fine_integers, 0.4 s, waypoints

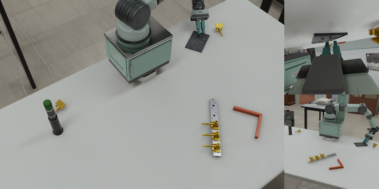R -5 424 36, 73 -39 -56, 47 88 0, 14. Camera 962 -648 1276, -50 35 -79, 57 82 0
-506,42394,3587,5305,21102,-2848,1364

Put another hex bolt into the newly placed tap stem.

-349,42384,2039,5307,21110,-2833,1364
